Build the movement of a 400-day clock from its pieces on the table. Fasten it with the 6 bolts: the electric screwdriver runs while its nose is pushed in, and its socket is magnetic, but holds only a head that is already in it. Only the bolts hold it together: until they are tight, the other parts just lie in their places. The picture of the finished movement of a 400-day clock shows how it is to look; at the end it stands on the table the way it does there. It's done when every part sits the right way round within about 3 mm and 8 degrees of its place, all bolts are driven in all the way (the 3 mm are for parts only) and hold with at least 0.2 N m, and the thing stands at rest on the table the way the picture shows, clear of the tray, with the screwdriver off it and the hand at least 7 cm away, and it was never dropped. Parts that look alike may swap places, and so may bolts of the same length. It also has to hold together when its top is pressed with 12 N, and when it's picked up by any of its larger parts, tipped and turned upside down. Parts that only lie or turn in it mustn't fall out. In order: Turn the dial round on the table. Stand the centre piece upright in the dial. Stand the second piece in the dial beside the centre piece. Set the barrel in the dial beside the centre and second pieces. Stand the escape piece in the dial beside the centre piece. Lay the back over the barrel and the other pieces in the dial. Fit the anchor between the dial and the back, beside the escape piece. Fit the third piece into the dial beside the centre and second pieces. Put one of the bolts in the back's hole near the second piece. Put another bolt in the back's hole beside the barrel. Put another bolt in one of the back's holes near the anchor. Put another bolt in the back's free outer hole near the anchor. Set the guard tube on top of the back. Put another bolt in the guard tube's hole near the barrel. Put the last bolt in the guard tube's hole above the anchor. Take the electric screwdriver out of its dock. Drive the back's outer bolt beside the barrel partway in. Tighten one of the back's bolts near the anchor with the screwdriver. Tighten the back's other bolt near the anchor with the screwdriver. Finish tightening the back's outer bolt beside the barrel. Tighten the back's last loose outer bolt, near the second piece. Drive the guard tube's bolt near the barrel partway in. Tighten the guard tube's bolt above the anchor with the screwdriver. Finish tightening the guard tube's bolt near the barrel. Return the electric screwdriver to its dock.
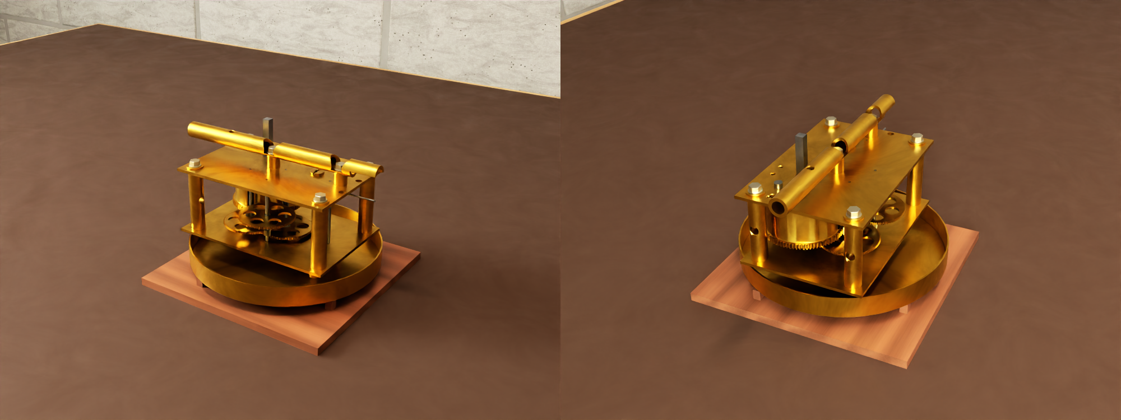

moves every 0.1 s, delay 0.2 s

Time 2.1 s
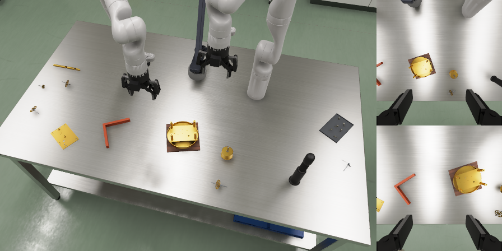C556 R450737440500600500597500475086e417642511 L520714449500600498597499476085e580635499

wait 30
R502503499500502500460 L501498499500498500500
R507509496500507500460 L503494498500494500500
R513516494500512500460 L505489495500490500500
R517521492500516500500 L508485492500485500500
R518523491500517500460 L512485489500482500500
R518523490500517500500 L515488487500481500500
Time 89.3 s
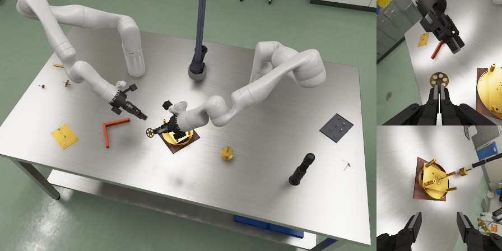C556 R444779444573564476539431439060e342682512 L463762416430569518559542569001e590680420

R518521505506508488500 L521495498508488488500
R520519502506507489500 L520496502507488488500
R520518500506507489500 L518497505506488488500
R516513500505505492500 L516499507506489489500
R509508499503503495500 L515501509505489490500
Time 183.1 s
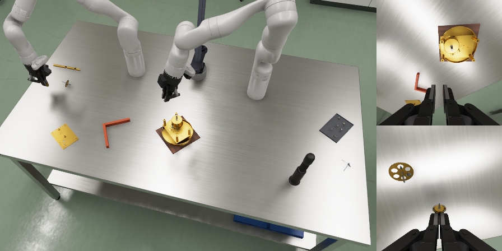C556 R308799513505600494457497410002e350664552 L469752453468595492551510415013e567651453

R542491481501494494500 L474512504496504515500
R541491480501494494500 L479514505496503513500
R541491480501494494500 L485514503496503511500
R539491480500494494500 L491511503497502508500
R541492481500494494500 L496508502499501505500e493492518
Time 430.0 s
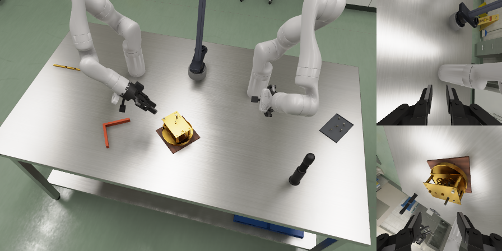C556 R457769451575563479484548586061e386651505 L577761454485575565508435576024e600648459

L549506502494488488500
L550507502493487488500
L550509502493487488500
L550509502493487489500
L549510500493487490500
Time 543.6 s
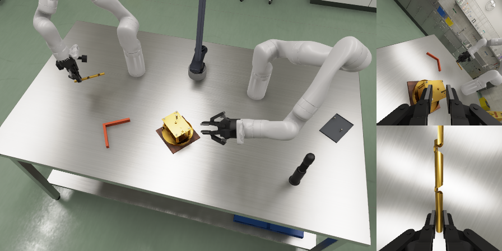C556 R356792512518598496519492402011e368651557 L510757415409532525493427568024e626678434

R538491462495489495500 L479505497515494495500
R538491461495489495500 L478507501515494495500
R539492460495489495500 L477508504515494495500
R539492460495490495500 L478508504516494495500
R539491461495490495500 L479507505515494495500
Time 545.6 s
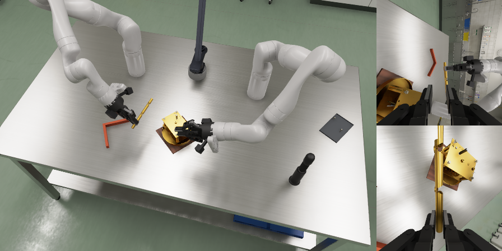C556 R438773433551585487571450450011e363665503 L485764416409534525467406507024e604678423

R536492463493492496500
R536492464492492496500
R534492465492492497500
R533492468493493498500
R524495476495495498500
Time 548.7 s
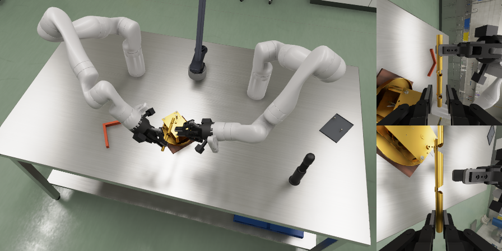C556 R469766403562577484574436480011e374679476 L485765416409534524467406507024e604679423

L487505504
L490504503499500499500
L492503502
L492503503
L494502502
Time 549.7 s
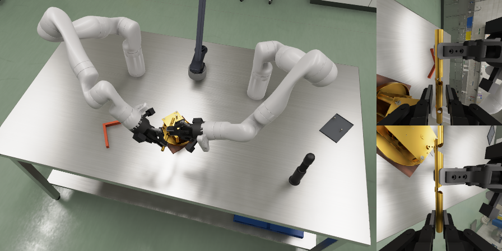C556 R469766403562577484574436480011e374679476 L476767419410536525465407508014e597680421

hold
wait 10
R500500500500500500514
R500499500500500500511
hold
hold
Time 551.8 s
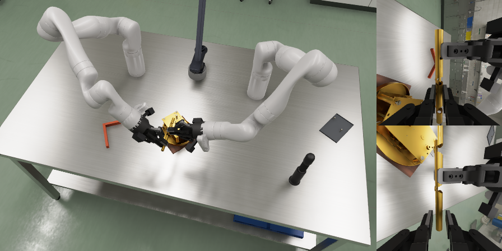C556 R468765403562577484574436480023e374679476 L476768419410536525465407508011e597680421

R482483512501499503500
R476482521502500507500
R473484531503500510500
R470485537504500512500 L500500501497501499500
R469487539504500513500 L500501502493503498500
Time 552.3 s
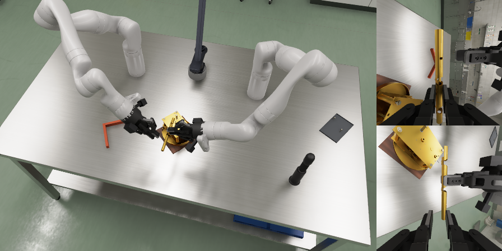C556 R459757410556581485578442479023e372672484 L476768419410536525465407508011e597680421

R470486537504499513500 L500501504488505497500
R472487536504499513500e519471533 L501502505486506496500
R472487535504500513500 L502501505485506496500
R473488536504500513500 L501501505485507496500
R471488535504500513500 L501501505484508496500
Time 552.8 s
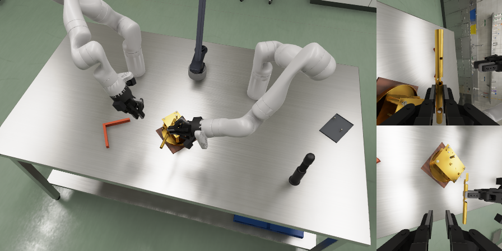C556 R444750429537592490589462477023e378656503 L477768420414544524462411527011e595676424

R472487535504500513500 L501501506484509495500
R473487534504500512500 L502501505485509495500
R474488533504500511500 L501501505485509495500
R473489533504500512500 L502502505485509495500
R473488533504499512500 L502502506485510495500
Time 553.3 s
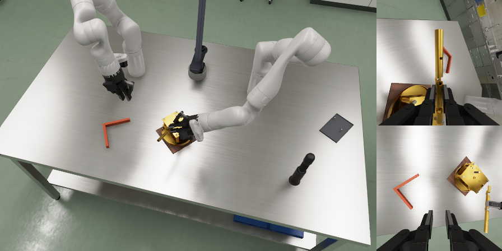C556 R429744447516599495595483475023e388644521 L477769423421558523462426555011e590667430

R479490526503500510500 L502502505486511495500
R487494516502500506500 L501501505486511495500
R494498508502500503500 L501501505487511494500
R497499503 L501501505487511494500
L501501505487512495500
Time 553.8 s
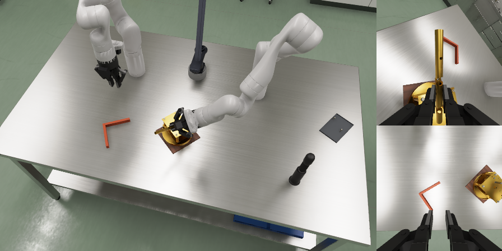C556 R419740460500600499597499474023e399639534 L478769426431570520469447579011e583660438

L502502506487512495500
L502502505488512494500
L502501506488513494500
L501501505488514494500
L501501506489514494500
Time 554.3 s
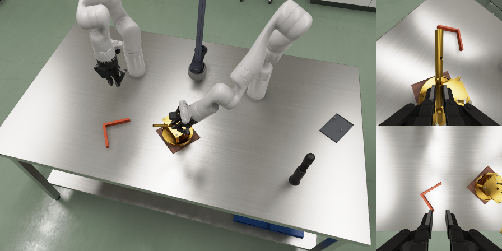C556 R419739460500600500597500474023e399639534 L479770429443580517484469594011e575654446

L502501505489514494500
L502501505489514494500
L501501505491513494500
L501501505492512494500
L502501505492512494500
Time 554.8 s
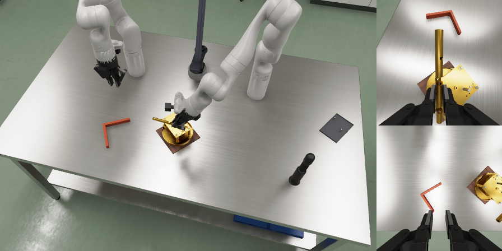C556 R419739460500600500597500474023e399639534 L479771432455589513507489599011e568650453

L502501505492514494500
L502501505492515494500
L501501505492515493500
L501501506493515493500
L502502506493515493500
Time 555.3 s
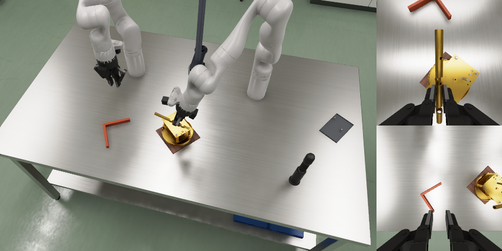C556 R419739460500600500597500474023e399639534 L480772434468594509530501595011e561649457

L502502505493516493500
L501501506494516493500
L501501505495516492500
L502502505495516492500
L502502505496515493500
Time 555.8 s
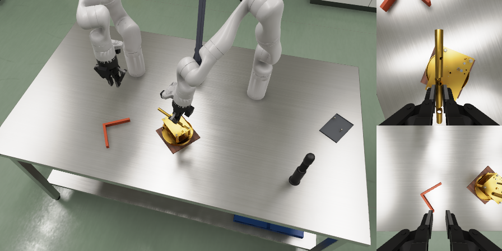C556 R419739460500600500597500474023e399639534 L481772438483598505557506582011e555649461

L501501505496515493500
L501501505497514493500
L501503505497514493500
L502507503498510494500
L500512503499506497500
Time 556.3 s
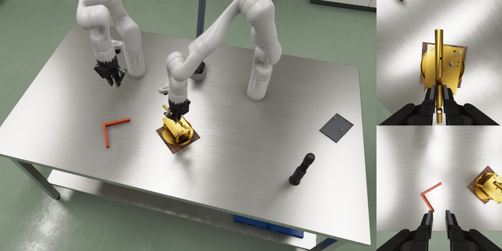C556 R419739460500600500597500474023e399639534 L481773440497600501577502564011e548651461

L500515501499503499500
L501516500
L500512500500500500500
L501509500
L500505501
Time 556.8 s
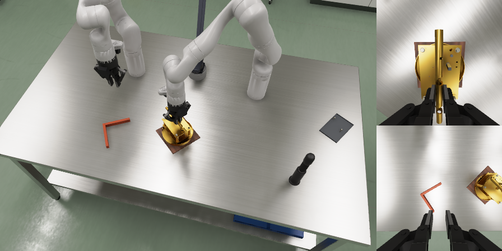C556 R419739460500600500597500474023e399639534 L482780441501600499583500556011e543654460

L500503500
hold
L500500500
hold
hold
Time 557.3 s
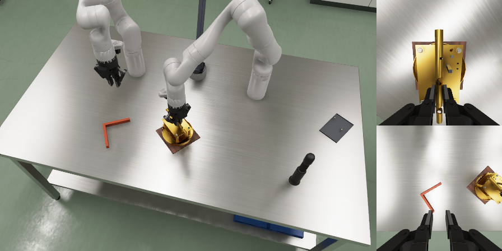C556 R419739460500600500597500474023e399639534 L482782441501600500582499557011e542655459

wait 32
L500500500
hold
hold
hold
hold
L500500500
hold
L500500500501500499500
L500500500502500496500
L499501500504500493500
L499502500506500490500
L499502499508500488500
L499501499508501488500
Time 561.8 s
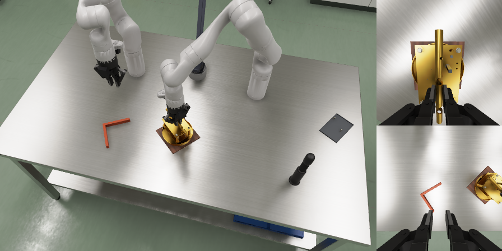C556 R419739460500600500597500474023e399639534 L482782441506600502582494557011e540657457

L499502500508501488500
L499502500508500487500
L499502500508500487500
L499502500507500488500
L500502500506500489500
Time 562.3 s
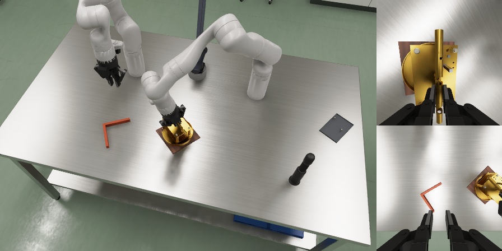C556 R419739460500600500597500474023e399639534 L481783441526595516579469554011e527670449

L500502500505500492500
L500501500503501496500
hold
L500500500500500499500
hold
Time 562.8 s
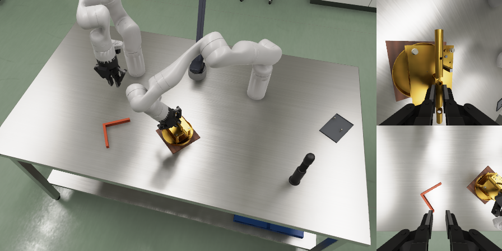C556 R419739460500600500597500474023e399639534 L481784440541588525573452549011e517683445

L500500500
hold
hold
hold
hold
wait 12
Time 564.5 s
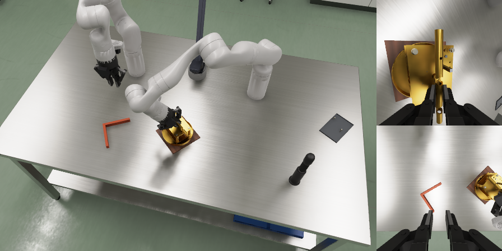C556 R419739460500600500597500474023e399639534 L481784441542587525572451549011e517684446

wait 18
L500501500500500501500
hold
L500501500
L499501500
hold
hold
hold
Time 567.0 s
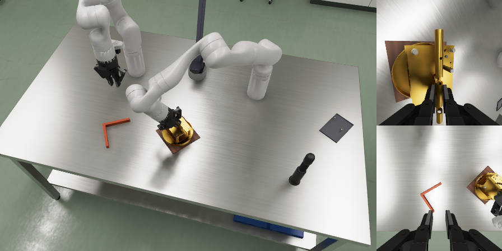C556 R419739460500600500597500474023e399639534 L481784441541588525573452549011e517683445

hold
Le503500496
L500500500
L500502500
hold
L500501500
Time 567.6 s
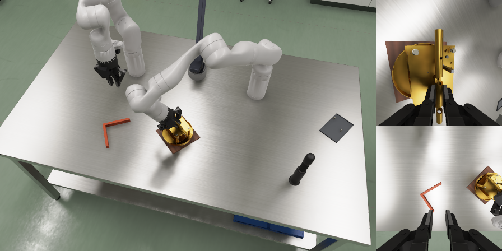C556 R419739460500600500597500474023e399639534 L481784441541588525573452549011e517684445

hold
hold
hold
hold
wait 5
L500500500500500500514
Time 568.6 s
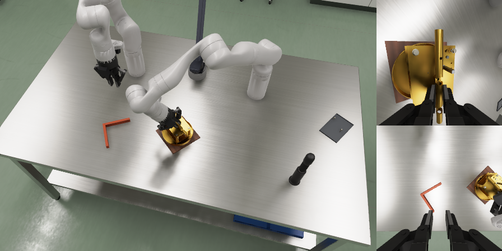C556 R419739460500600500597500474023e399639534 L481785441541588525573452549011e517684445

L500500500500500500507
hold
hold
hold
hold
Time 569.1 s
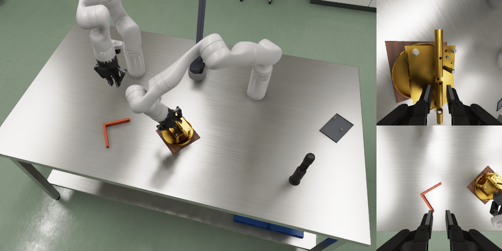C556 R419739460500600500597500474023e399639534 L481785441541588525573452549019e517684445

hold
hold
hold
hold
hold
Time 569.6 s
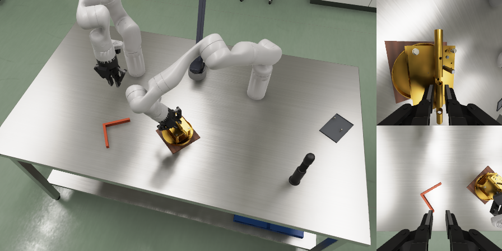C556 R419739460500600500597500474023e399639534 L481785441541588525573452549018e517684445

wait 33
L499499500
L498496499
L497493498
L497489498
L496482498
L497474497
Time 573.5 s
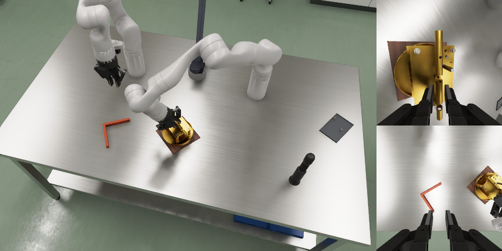C556 R419739460500600500597500474023e399639534 L480783440541588525573452549018e517684445

L503473498499498500506
L513479499498496499500
L525489501496493499500
L537498502495490499500
L545503502494488499500
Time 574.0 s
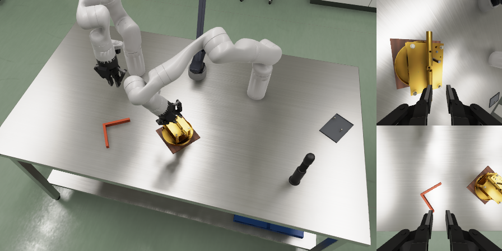C556 R419739460500600500597500474023e399639534 L482772439540588525570453553024e520679447

L550506503493486500500
L551505504492486500500
L554506503493485500500
L554507504493485500500
L554507503493485499500
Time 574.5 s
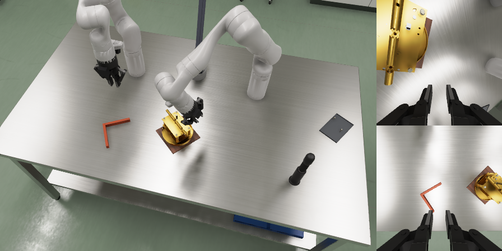C556 R419739460500600500597500474023e399639534 L507774441536591523555460573024e538662451

L553507505493485499500
L554507503493485500500
L553507504494485500500
L552506504494486500500
L552506504494486500500
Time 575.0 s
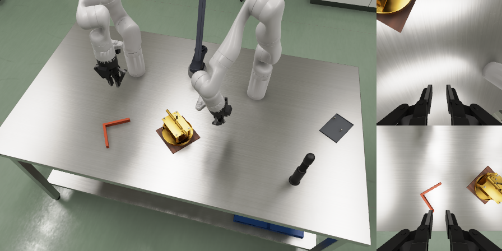C556 R419739460500600500597500474023e399639534 L535778443531593521532470590024e555650460

L552506504494485500500
L551507504494485500500
L547506503494486500500
L545506503495487500500
L548506502495487500500
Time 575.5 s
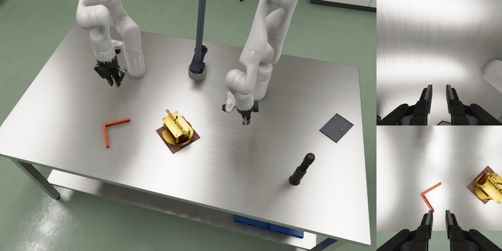C556 R419739460500600500597500474023e399639534 L562782445526595519506479598024e569643468

L552507503495485500500
L553507503494484501500
L553507503495485501500
L553506503495485500500
L552506503495485500500
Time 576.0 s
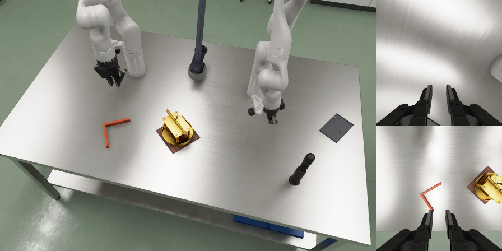C556 R419739460500600500597500474023e399639534 L588786447520597516480488597024e579640473

L552507504495485500500
L553507504496485500500
L554507503496484501500
L554507502496484501500
L554508503496484501500
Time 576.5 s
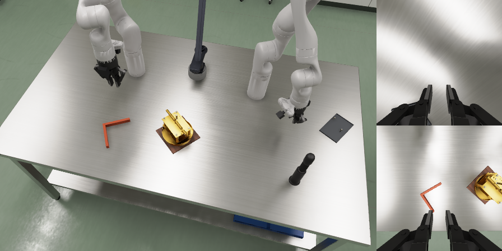C556 R419739460500600500597500474023e399639534 L616789449515598513455495589024e590641473

L552507504496484500500
L549506504497486500500
L546506503497487501500
L548506503497486501500
L550507503497485501500
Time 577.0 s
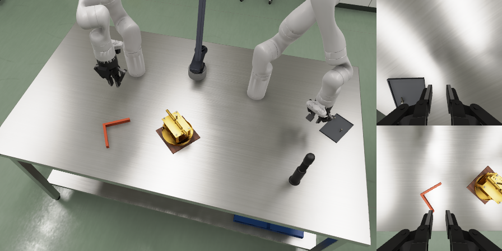C556 R419739460500600500597500474023e399639534 L643793451509599511432499573024e607645470

L550507503497485502500
L544507503498486502500
L532505502499490501500
L518503501499495500500
hold
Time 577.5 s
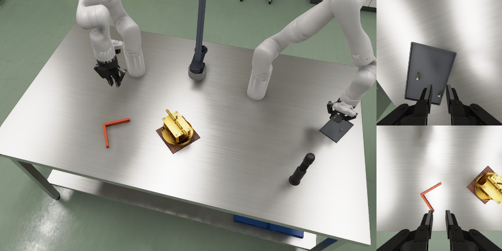C556 R419739460500600500597500474023e399639534 L667796453504600508415499553024e625651470

L501500500
hold
hold
hold
hold
hold
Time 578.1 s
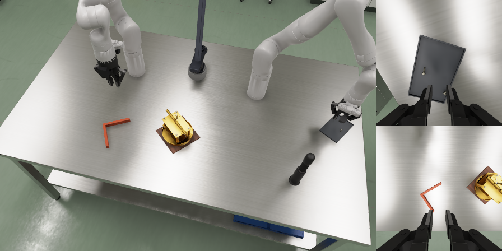C556 R419739460500600500597500474023e399639534 L670797453504600507414500551024e628653470

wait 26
L501500500500497500500
L501500499500492500500
L501500499499488500500
L502500499499485500500
L502500499499483499500
L502500499499484499500
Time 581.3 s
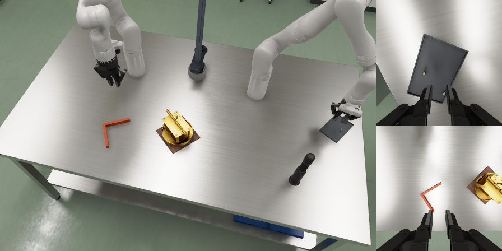C556 R419739460500600500597500474023e399639534 L671797453503600507410500543024e628653469

L501500500499485500500
L502500499499484500500
L502500498499482500500
L502500499499481499500
L502500500499481499500
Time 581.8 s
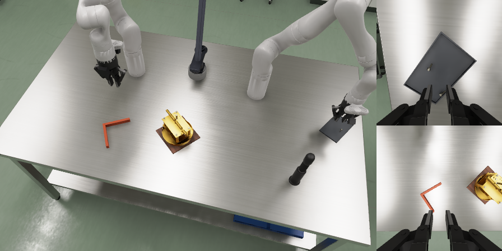C556 R419739460500600500597500474023e399639534 L672797453502600506401501514024e628654467

L501500499499482500500
L502500499499482500500
L502500499499481500500
L502500499499481500500
L502500499499481500500
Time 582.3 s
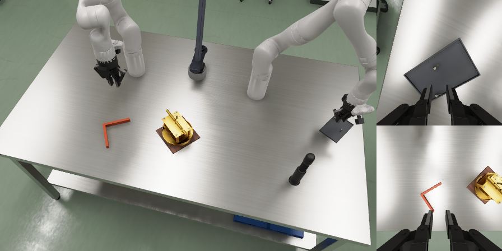C556 R419739460500600500597500474023e399639534 L673797452501600505402502480024e627654465

L501500499499481500500
L502500499499481500500e497502492
L502500499499482500500
L502500499499484500500
L501500500499485500500
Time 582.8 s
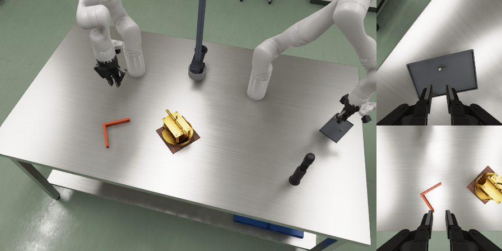C556 R419739460500600500597500474023e399639534 L674797452499600503415501447024e626656461

L502500500499484500500
L501500499500483501500
L502500499500482500500
L502500498499482500500
L502500500499482501500
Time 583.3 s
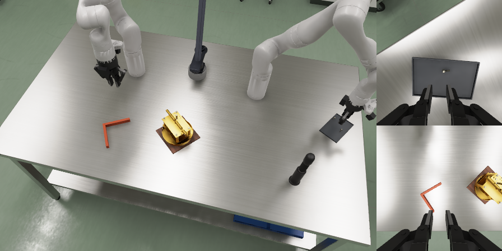C556 R419739460500600500597500474023e399639534 L675797452498600501435500424024e625657459

L502500499500482501500
L501500499500482501500
L501500499500483500500
L502500500500484500500
L501501498499485501500
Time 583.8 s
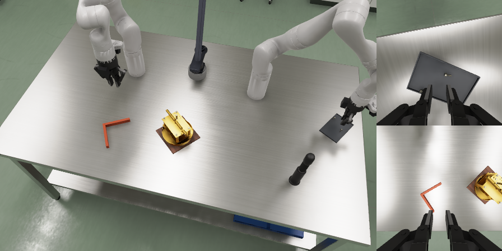C556 R419739460500600500597500474023e399639534 L676797451497600499463498407024e625658456

L502500499499483501500
L503499499500482501500
L502500499500481501500
L502500499500481501500
L502501499500481501500
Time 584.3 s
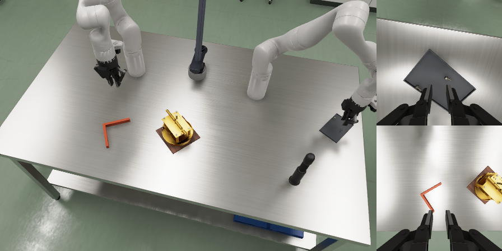C556 R419739460500600500597500474023e399639534 L677797451496600498493497400024e624660453

L501500498500482501500
L501500500500481501500
L502500500500481501500
L502500499500481501500
L502500498500482501500
